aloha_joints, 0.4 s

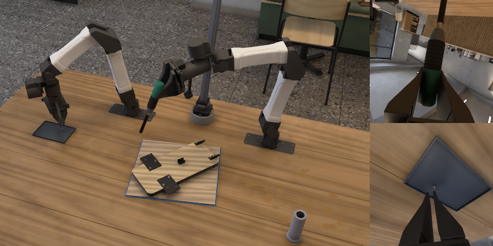R joints -50 9 113 57 100 81, 265 -518 37, -12 -12 -99, 76 -65 -1, 8. L joints 66 -11 107 6 108 10, 281 -86 303, 66 -72 -21, 72 69 -10, 30. Camera 1355 363 1150, -73 -24 -64, -32 95 1
[1.156, -0.191, 1.872, 0.109, 1.892, 0.168, 0.39, -0.864, 0.162, 1.970, 0.995, 1.740, 1.410, 0.11]

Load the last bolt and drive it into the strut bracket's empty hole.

[1.156, -0.191, 1.872, 0.109, 1.892, 0.168, 0.26, -0.876, 0.175, 1.968, 0.994, 1.744, 1.557, 0.11]
